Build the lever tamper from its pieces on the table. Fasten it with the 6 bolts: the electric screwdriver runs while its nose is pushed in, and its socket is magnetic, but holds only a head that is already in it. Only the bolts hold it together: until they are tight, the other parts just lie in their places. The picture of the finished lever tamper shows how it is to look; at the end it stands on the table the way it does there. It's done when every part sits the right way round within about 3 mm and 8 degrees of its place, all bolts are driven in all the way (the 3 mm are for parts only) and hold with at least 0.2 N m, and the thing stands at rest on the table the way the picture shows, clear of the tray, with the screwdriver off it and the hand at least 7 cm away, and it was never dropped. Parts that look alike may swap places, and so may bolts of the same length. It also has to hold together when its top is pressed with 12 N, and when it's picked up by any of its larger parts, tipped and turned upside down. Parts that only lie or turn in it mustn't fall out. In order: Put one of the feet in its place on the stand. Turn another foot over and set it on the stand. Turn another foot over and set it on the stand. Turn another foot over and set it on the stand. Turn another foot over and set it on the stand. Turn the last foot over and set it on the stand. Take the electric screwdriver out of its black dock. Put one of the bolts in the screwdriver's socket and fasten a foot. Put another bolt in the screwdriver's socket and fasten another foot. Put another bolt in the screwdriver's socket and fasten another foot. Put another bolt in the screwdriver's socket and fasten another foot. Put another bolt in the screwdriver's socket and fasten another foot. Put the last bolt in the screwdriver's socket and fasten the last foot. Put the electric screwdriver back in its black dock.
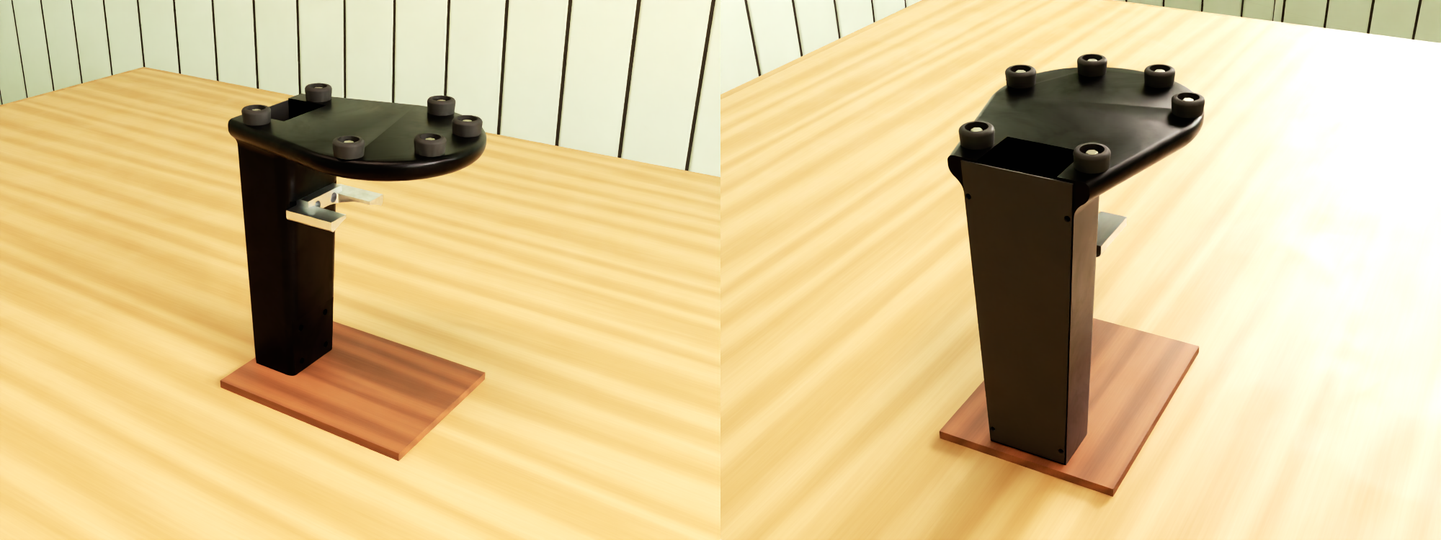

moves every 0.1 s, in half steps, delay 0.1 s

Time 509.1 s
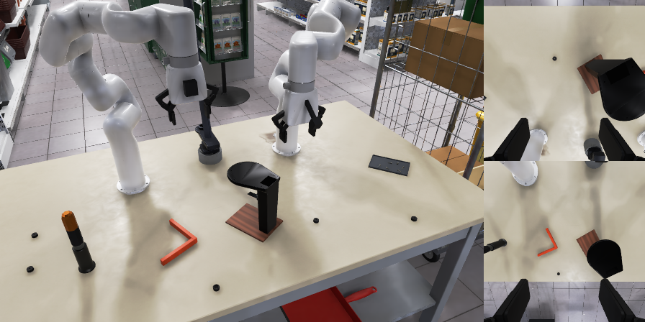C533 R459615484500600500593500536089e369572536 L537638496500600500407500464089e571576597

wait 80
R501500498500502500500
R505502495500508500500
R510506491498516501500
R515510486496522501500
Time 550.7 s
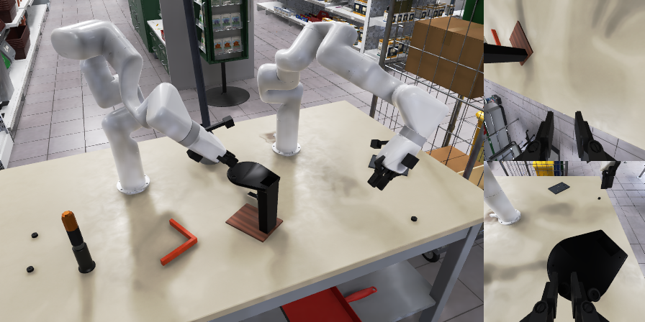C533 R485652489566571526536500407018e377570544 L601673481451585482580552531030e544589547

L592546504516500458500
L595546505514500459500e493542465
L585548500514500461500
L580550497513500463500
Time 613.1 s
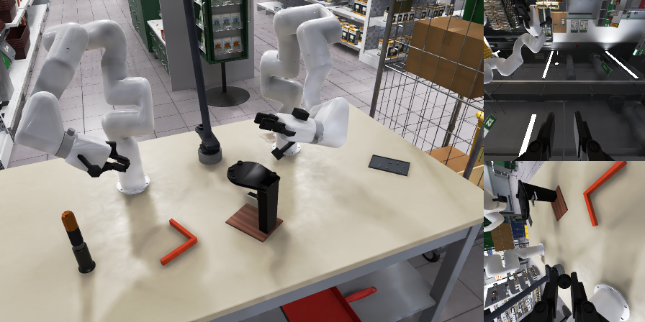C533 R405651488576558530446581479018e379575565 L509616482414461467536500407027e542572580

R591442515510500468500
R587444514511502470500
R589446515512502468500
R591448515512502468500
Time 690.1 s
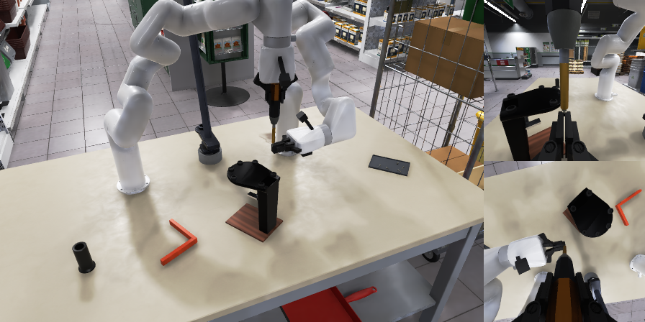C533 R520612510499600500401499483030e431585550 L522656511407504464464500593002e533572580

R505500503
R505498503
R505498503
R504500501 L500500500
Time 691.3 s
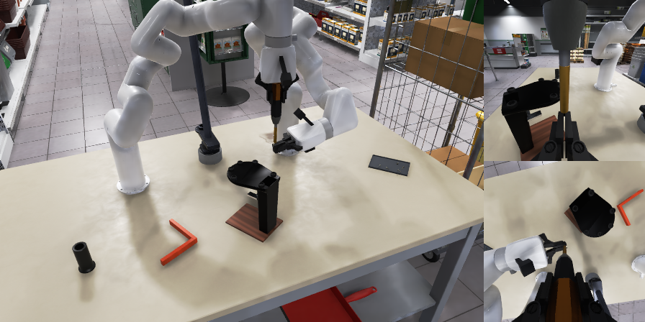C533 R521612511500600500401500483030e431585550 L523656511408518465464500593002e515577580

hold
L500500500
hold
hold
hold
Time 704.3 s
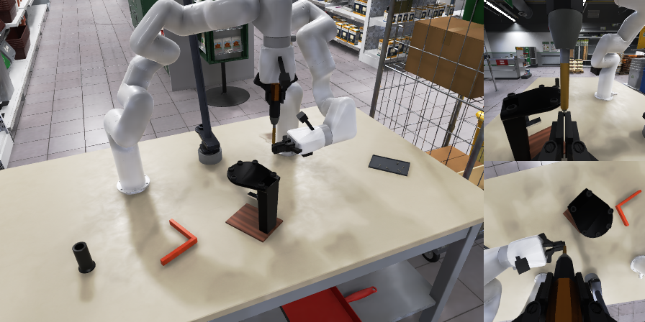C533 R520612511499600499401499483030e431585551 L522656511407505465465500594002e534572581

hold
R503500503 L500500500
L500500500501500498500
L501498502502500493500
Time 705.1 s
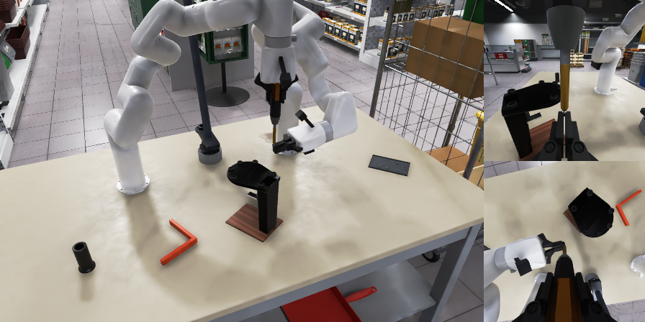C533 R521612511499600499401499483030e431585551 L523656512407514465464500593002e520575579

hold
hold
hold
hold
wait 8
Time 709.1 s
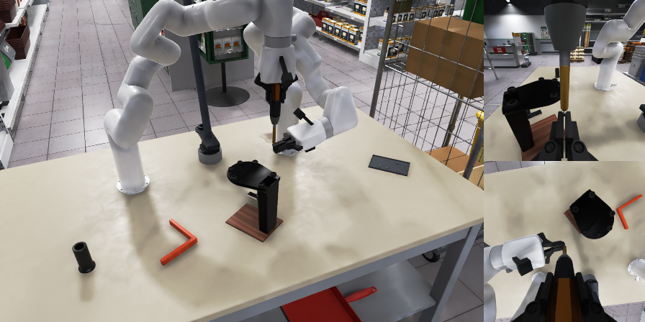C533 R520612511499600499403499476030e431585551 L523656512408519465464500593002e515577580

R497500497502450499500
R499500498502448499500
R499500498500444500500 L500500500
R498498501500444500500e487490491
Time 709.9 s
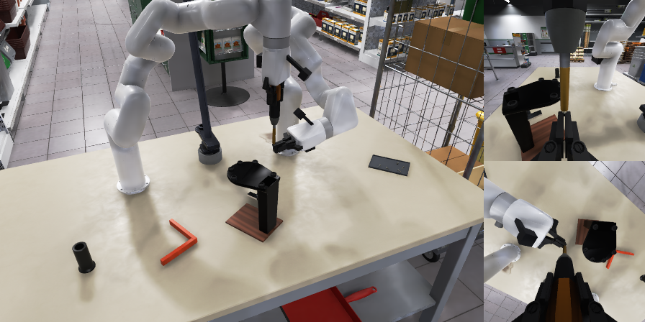C533 R520612511500600500450500414030e428582548 L523656512408518465464500593002e515577580

R501496502500446500500
R500496500502452499500
R498498499502458499500
R496498499502476499500
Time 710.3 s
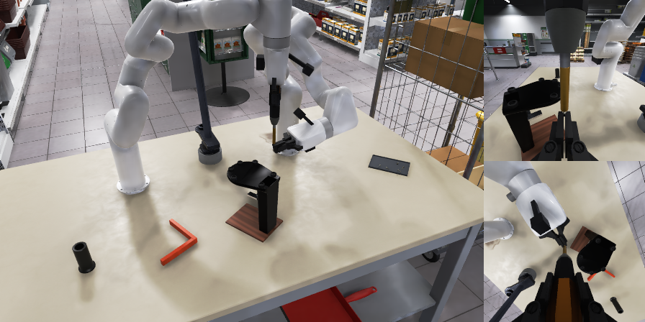C533 R520612511500600500492500400030e427581547 L523656512408518465464500593002e515577580

R493498498500490500500
R493498498
R493498498
R495498497501502502500
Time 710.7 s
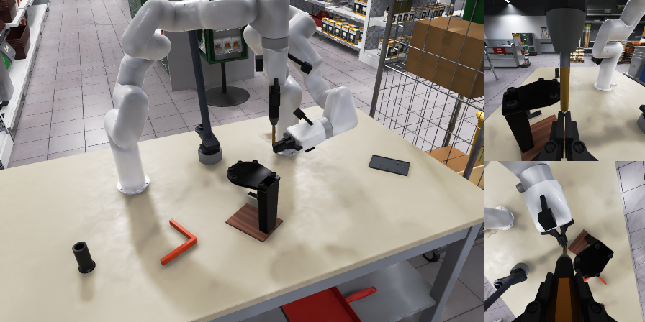C533 R519612511501600500501500400030e425580547 L523656512408518465465500593002e515577580

hold
hold
hold
hold
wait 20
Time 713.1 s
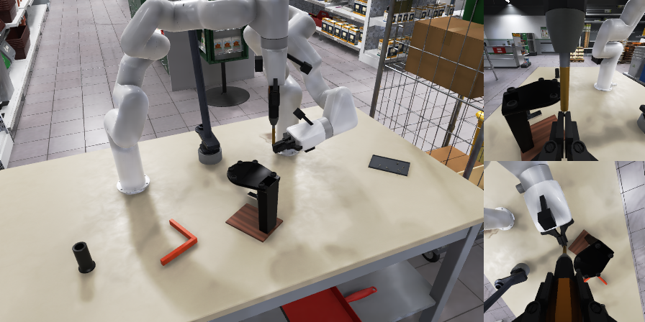C533 R519612510502600501500501400030e424580547 L522656512408518465465500593002e515577580

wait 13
R500500500
R503500503 L502502499500500500514
R505502503 L502502499500500500503
hold
R498498501 L502500501
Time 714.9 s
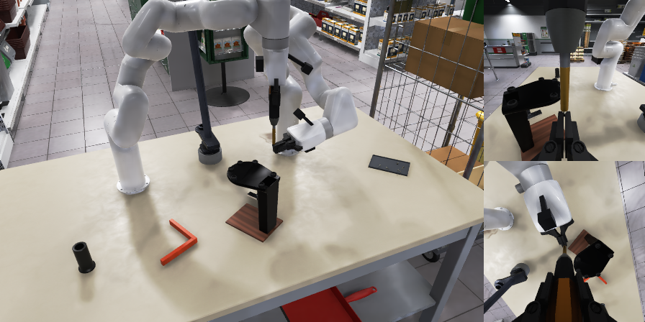C533 R520613511500600500500500400030e426581547 L523656511408519465464500593005e516577580

R496496499 L505500505
R490498494500502500500 L519502509502500499500
R482500486500504500500 L533506514505500497500
R470500473500512500500e467480492 L549512520508500492500
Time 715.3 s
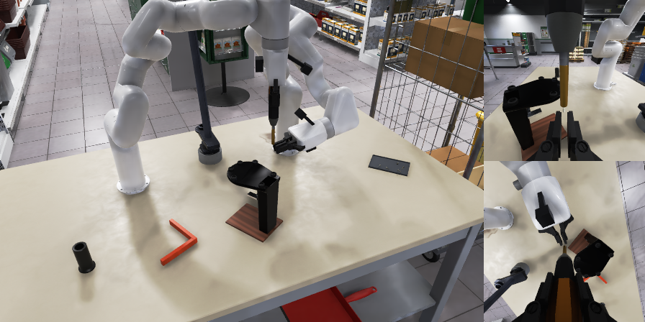C533 R519613510500600500499500400030e425580547 L525656513408519465464500593008e517576579

R458502460500520500500 L558516524511498489500
R452502453500524500500 L573520526516496483500
R451502449500524500500 L585526525523496477500
R447504442500526500500 L595530528526496474500e528496488
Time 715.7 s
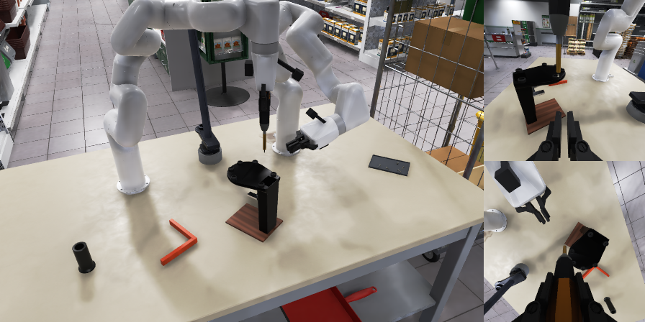C533 R510614502500600500486500401030e417576545 L537660518411529465462495592008e521576577

R444506438500528500500 L594532533524496475500
R443506437500528500500 L594532533524494475500
R447504442500528500500 L585528531523494477500
R451502449501526502500 L589528530522492475500
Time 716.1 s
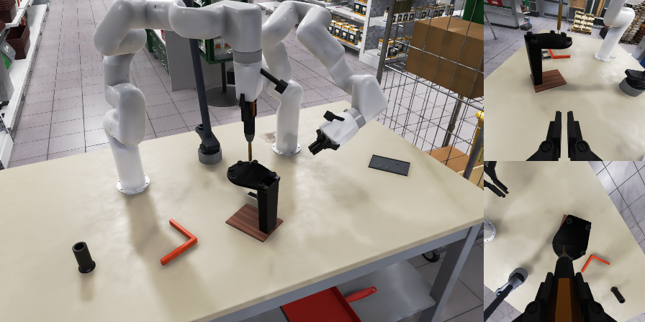C533 R498615489501600500466500406030e407572540 L558666524420551469456485589008e527575574

R454498454501522502500 L596530532524490473500e523500492
R466498466500518500500 L599532535524490473500
R477498475500512500500 L597532536524490473500
R489498489500506500500 L596532534523490471500
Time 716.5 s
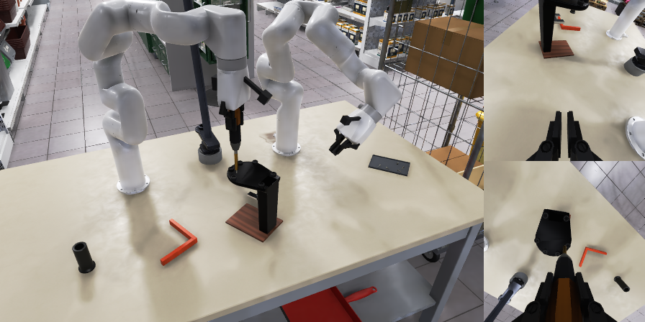C533 R489616479501600500450500413030e399571532 L578673532432569474447479582008e534574572

L596532534521488471500
L599534535521486471500
L599534535519486472500
L599532537519488470500
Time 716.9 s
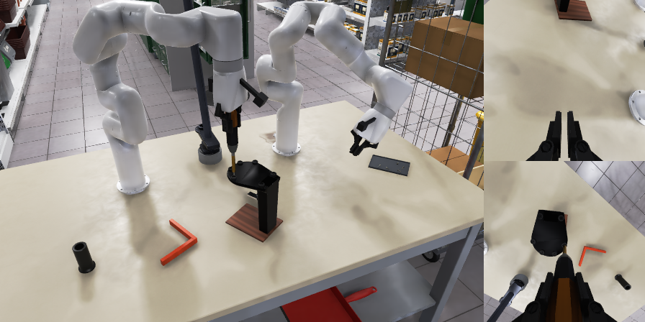C533 R488616477501600500448500415030e397571530 L599680540449584481436478574008e539575569

L594528535517488471500
R498498501501500502500 L592530535517486471500
L595532538517484471500
L597534538516484469500
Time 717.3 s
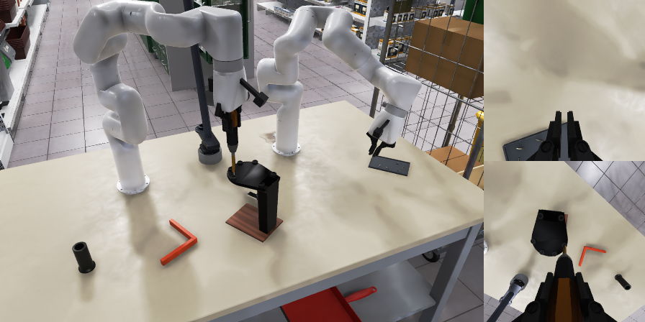C533 R487616477500600500448500415030e398571531 L620686548469594489425483564008e544579561

L596536534514484469500
L583536529511486472500
L569536525510490477500
L550534517507492481500
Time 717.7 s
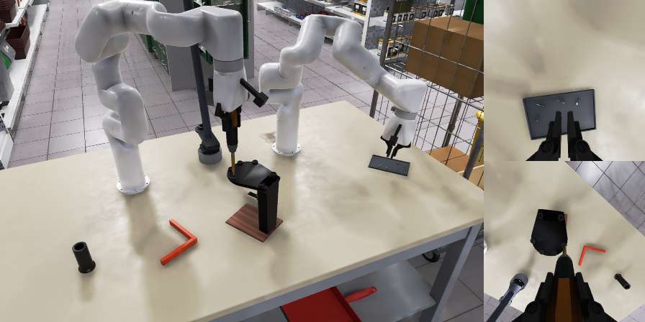C533 R488615477500600500448500415030e398571531 L640694556490599496416493554008e551586552

L533532514505494486500
L519526507502496491500
L506518500
L501508498
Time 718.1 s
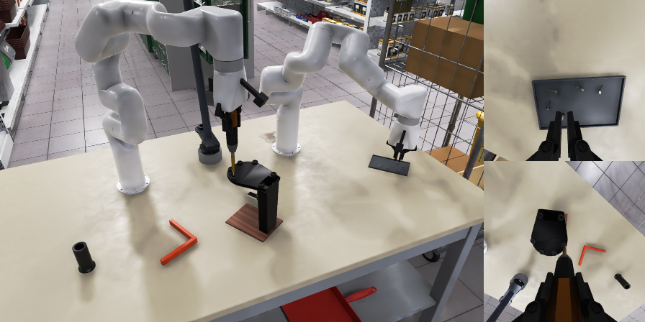C533 R488615477500600500448500415030e398571531 L648700559499600500413499550008e555591548

hold
hold
hold
hold
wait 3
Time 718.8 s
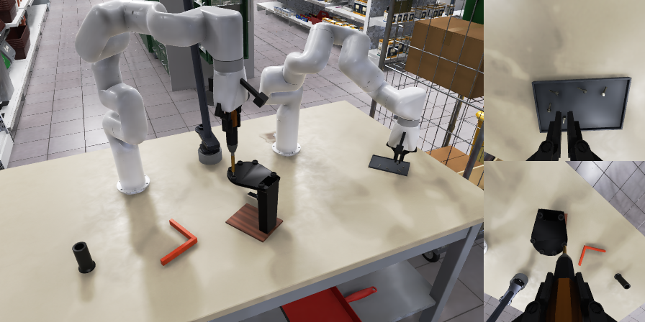C533 R487615477500600500448500415030e398571531 L648701558500600500413500550008e556591547

hold
hold
hold
hold
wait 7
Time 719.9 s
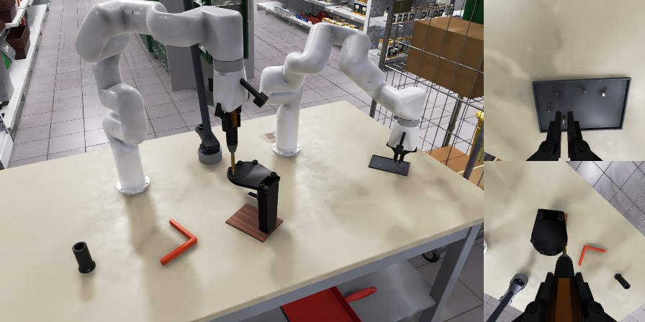C533 R487616477500600500448500415030e398571531 L648701558500600500413500550008e556591547

hold
hold
hold
hold
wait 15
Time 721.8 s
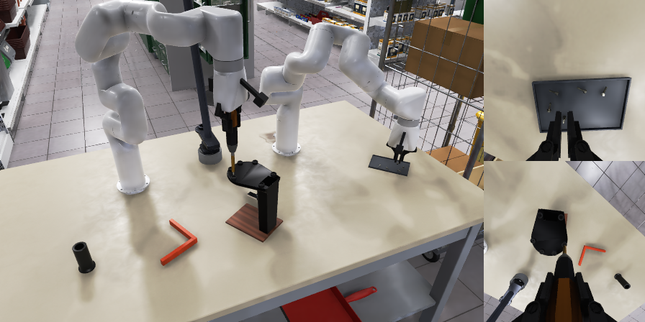C533 R487616477500600500448500415030e398571531 L648701558500600500413500550008e556591547

hold
hold
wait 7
R501500502 L503502505504500499500
R501504502 L508502512507498496500
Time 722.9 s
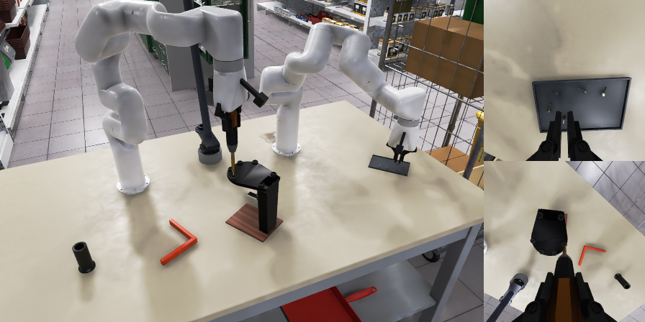C533 R487616477500600500448500415030e398571531 L648701558500600500413500550008e556591547

R501508502e489500489 L512504522514498492500
R501510502e486500487 L517506533520496488500
R501508502e490500492 L514510529518496489500
R501506502e495500497 L513512524514498492500
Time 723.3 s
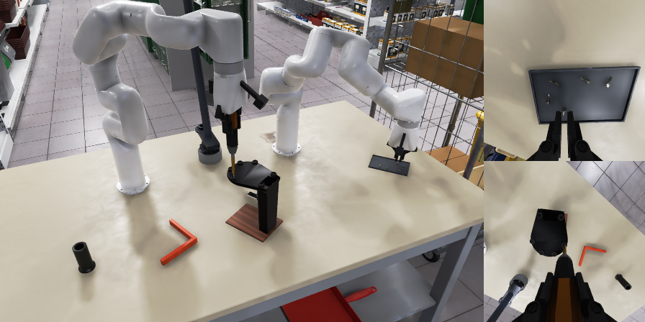C533 R488617477500600500448500415030e396571529 L651702563505599510412499548008e554594544

R500504500 L505514511509500495500
R500506500 L502516506
L503512503
R500504500 L502510499
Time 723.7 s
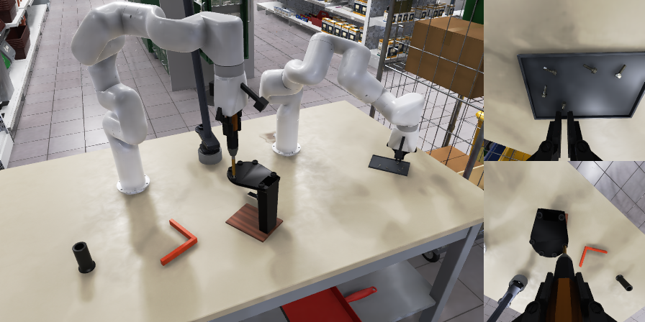C533 R488619478500600500448500415030e396571529 L652705566509598517412500547008e555598541

L501506498
hold
hold
L499506498500500500495
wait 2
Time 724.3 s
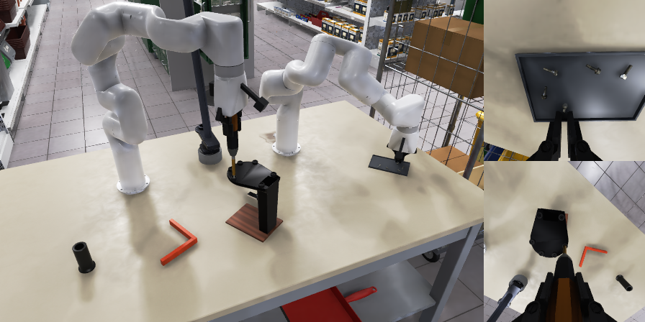C533 R488619478500600500448500415030e396571529 L653706566509598517412500547008e555599540

hold
L500504500500500500494
L498498501
hold
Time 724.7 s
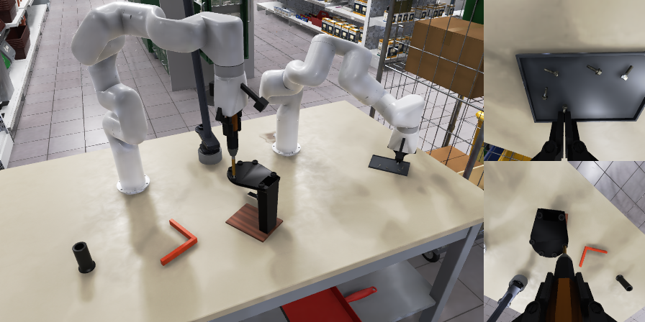C533 R488619478500600500448500415030e396571529 L653706566509598518412500547002e555599540

L498510499
hold
R500498500 L498500501
hold
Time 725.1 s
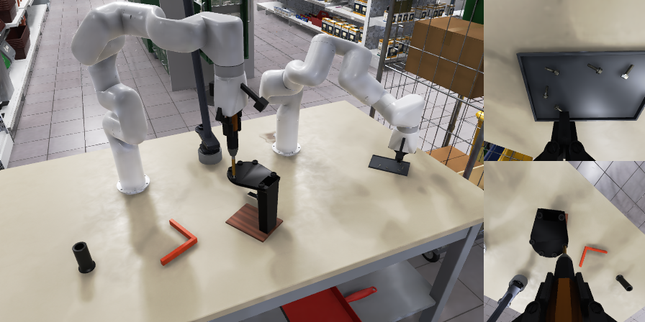C533 R488619478500600500448500415030e396571529 L653706566509598517412500547000e555599540

hold
hold
hold
hold
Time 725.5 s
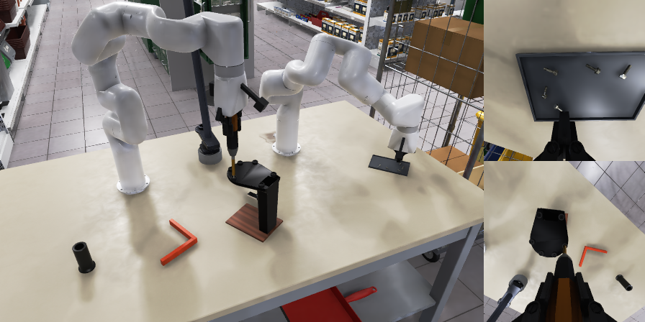C533 R488619478500600500448500415030e396571529 L653706566509598517412500547000e555598540

hold
hold
hold
hold
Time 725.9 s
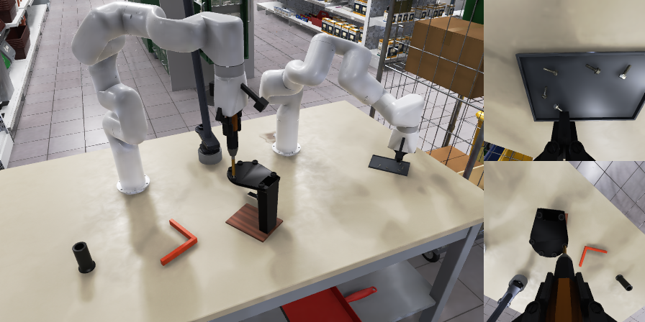C533 R488619478500600500448500415030e396571529 L653706566509598517412500547000e555598540

hold
hold
hold
hold
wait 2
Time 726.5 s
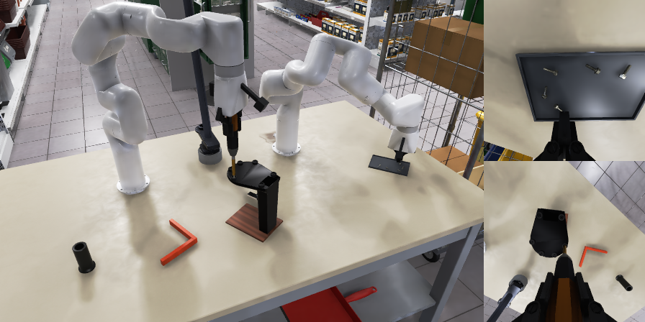C533 R488619478500600500448500415030e396571529 L653706566509598517412500547000e555598540

hold
hold
hold
hold
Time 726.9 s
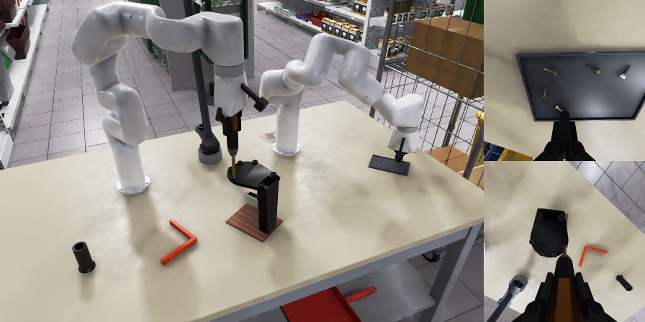C533 R488619478500600500448500415030e396571529 L653706566509598517412500547000e555598540

hold
hold
hold
hold
hold
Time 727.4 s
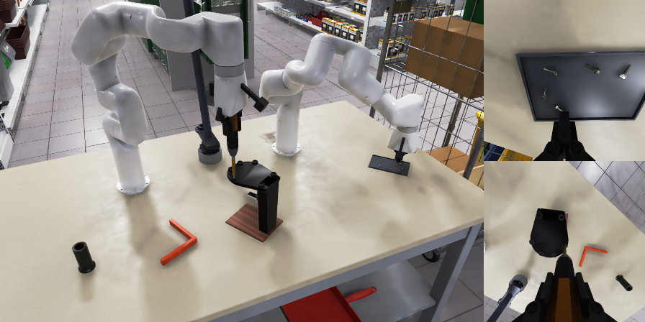C533 R488619478500600500448500415030e396571529 L653706566509598517412500547000e555598540

hold
hold
hold
hold
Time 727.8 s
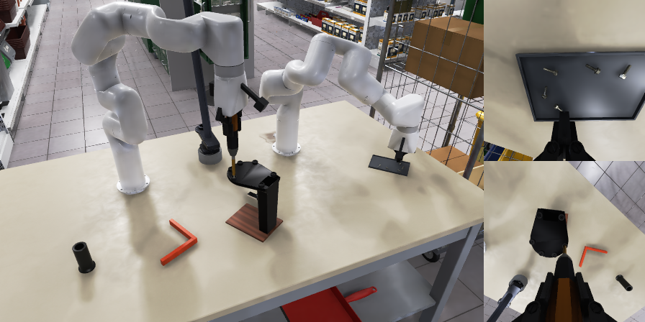C533 R488619478500600500448500415030e396571529 L653706566509598517412500547000e555598540

hold
hold
hold
hold
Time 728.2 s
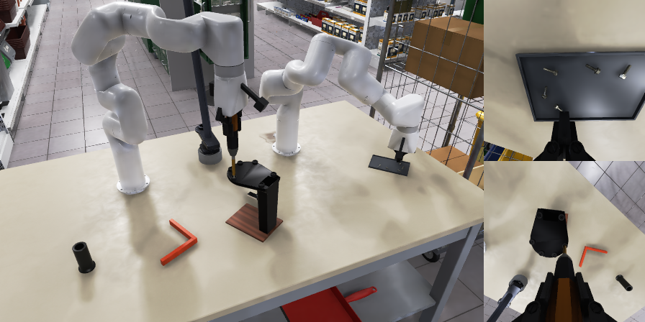C533 R488619478500600500448500415030e396571529 L653706566509598517412500547000e555598540

hold
hold
hold
hold
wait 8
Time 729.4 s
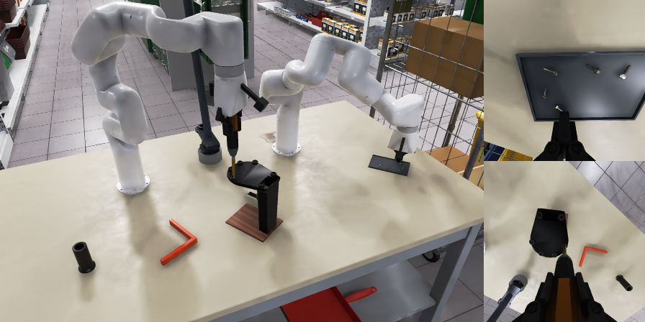C533 R488619478500600500448500415030e396571529 L653706566509598517412500547000e555598540

hold
hold
hold
hold
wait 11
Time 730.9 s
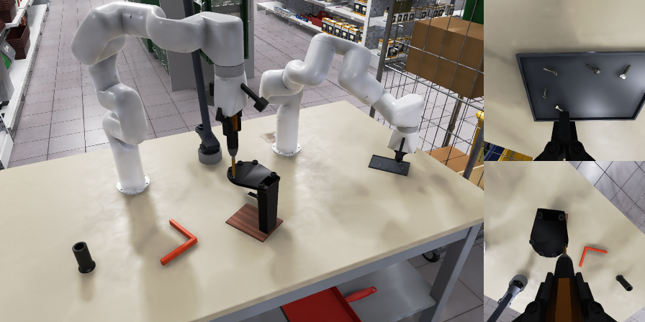C533 R488619478500600500448500415030e396571529 L653706566509598517412500547000e555598540

hold
hold
hold
hold
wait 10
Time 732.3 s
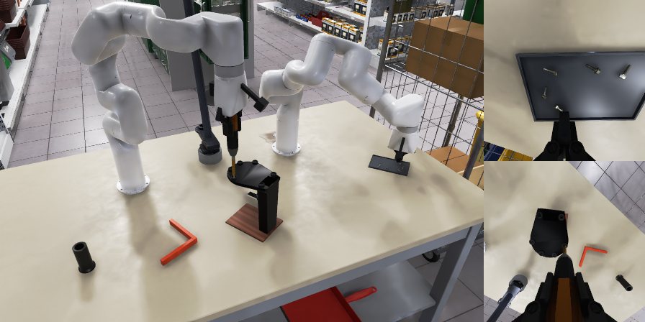C533 R488619478500600500448500415030e396571529 L653706566509598517412500547000e555598540

hold
hold
hold
hold
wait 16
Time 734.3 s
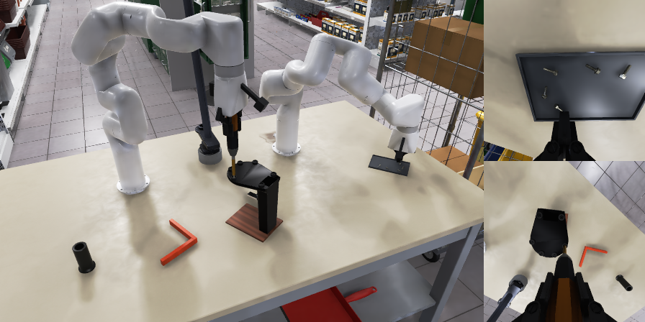C533 R488619478500600500448500415030e396571529 L653706566509598517412500547000e555598540

hold
hold
hold
hold
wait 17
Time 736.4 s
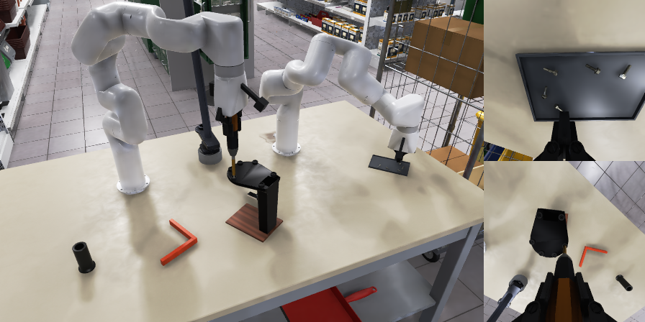C533 R488619478500600500448500415030e396571529 L653706566509598517412500547000e555598540

hold
hold
hold
hold
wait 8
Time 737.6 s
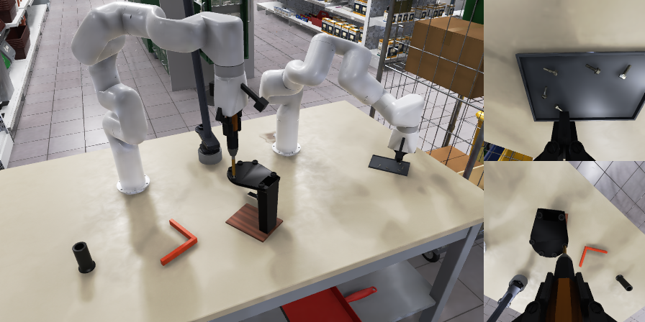C533 R488619478500600500448500415030e396571529 L653706566509598517412500547000e555598540

hold
hold
hold
hold
hold
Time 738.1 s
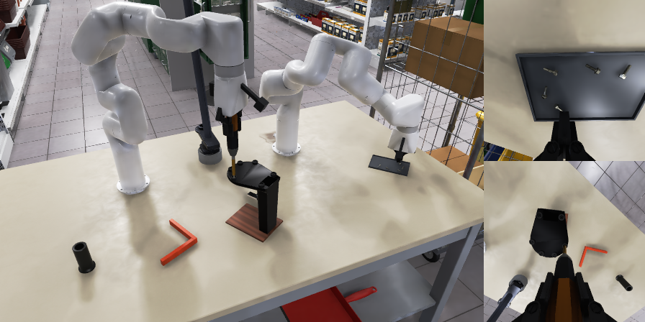C533 R488619478500600500448500415030e396571529 L653706566509598517412500547000e555598540

hold
hold
hold
hold
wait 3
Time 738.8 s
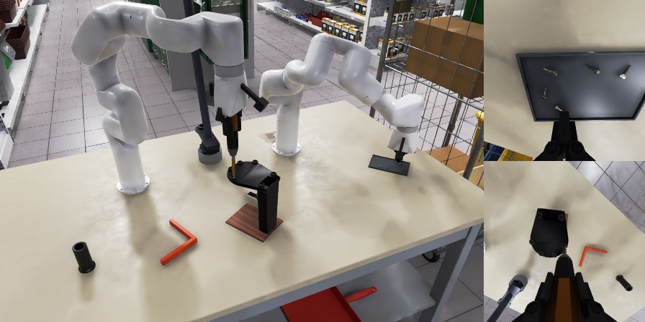C533 R488619478500600500448500415030e396571529 L653706566509598517412500547000e555598540

hold
hold
hold
hold
hold
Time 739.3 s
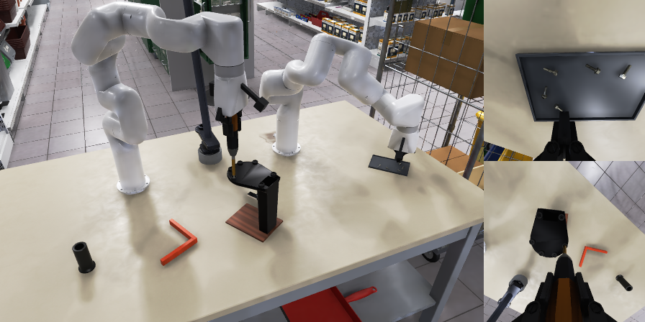C533 R488619478500600500448500415030e396571529 L653706566509598517412500547000e555598540

hold
hold
hold
hold
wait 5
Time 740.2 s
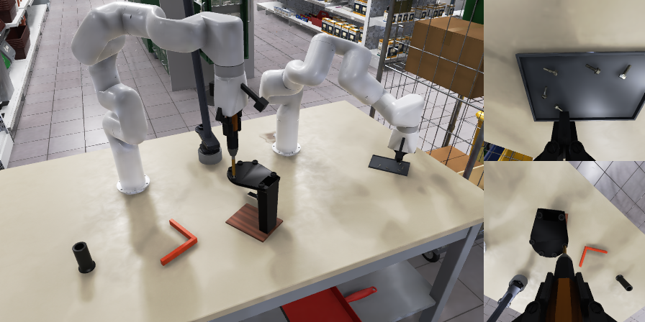C533 R488619478500600500448500415030e396571529 L653706566509598517412500547000e555598540

hold
hold
hold
hold
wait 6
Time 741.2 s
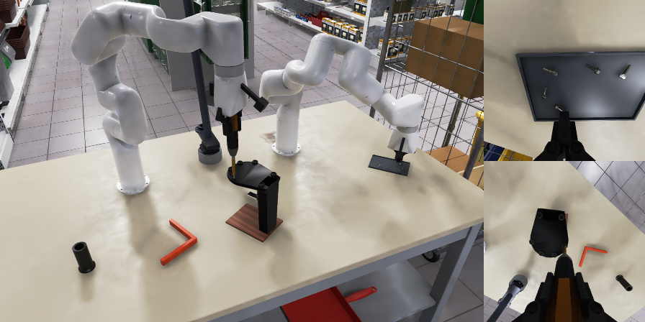C533 R488619478500600500448500415030e396571529 L653706566509598517412500547000e555598540

hold
hold
hold
hold
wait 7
